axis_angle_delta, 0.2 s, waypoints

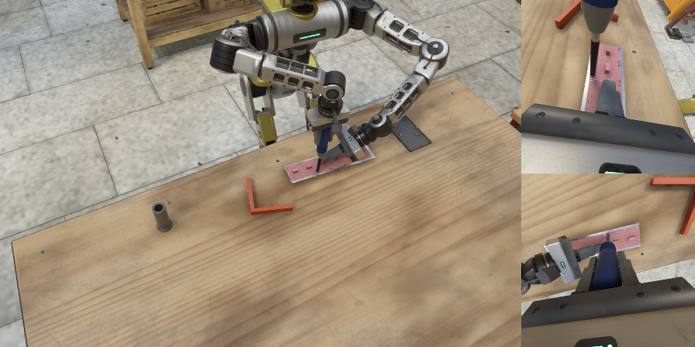R 452 -96 939, 0 0 -100, 0 -100 0, 32. L 426 -59 798, -7 -84 -54, -100 8 0, 0. Base. Camera 1167 -568 1876, -56 21 -80, 35 94 0

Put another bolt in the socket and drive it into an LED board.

right position: 0.0 0.0 -0.2; gripper: 0.0
left position: -0.1 0.1 -0.4; rotation: 0.84 0.44 -0.32 0.4
